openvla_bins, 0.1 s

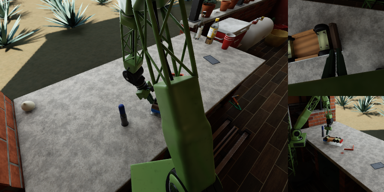R 59 45 815, 48 72 50, -40 69 -60, 6. Base. Head -8 48. Camera 739, 0 -67 -74

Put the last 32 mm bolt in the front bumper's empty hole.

128 128 129 128 128 128 0 128 128 128 128 128
